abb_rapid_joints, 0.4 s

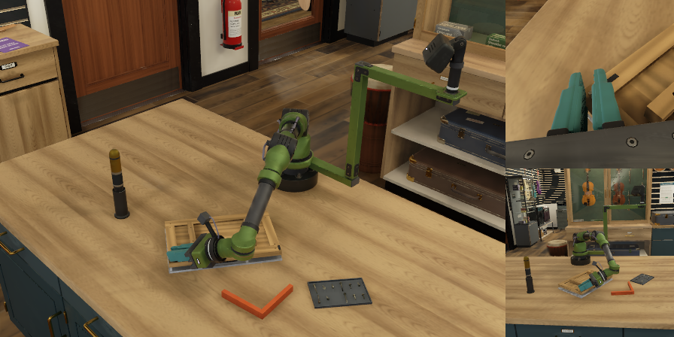R joints -36 73 -16 50 -80 93 -89, 583 96 55, 35 -85 -39, -93 -38 1, 12. Camera 1329 1145 1051, -61 -61 -50, -71 70 0
MoveAbsJ [-35.9,73.3,-16.1,50.1,-79.8,92.7,-88.8], vmax, fine, tool0;
g_MoveTo 12.0;

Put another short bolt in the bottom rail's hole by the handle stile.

MoveAbsJ [-36.7,71.7,-16.5,50.7,-79.7,93.7,-90.1], vmax, fine, tool0;
